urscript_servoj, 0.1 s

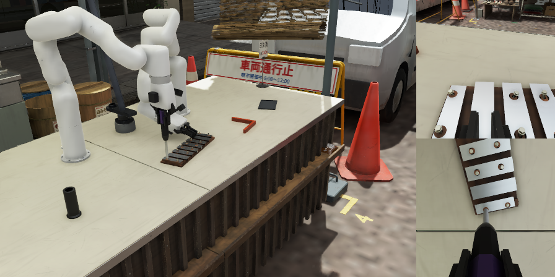R joints 61 -10 -33 131 -6 58 -58, 429 -138 199, 0 0 -100, 100 0 0, 28. L joints 76 21 -6 148 -89 65 168, 359 92 41, 89 24 -37, 26 -96 0, 13. Camera 1492 -1143 757, -58 70 -41, 78 63 -3
servoj([1.0704, -0.1696, -0.5696, 2.2806, -0.1071, 1.0104, -1.0042]) # right
rq_move(174) # right
servoj([1.3288, 0.3607, -0.1067, 2.5907, -1.5606, 1.1423, 2.9372]) # left
rq_move(217) # left

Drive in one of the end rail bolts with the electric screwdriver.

servoj([1.0698, -0.1691, -0.5684, 2.2978, -0.1107, 0.9889, -0.9997]) # right
rq_move(255) # right
servoj([1.3209, 0.3736, -0.1090, 2.5905, -1.5772, 1.1194, 2.9490]) # left
rq_move(218) # left
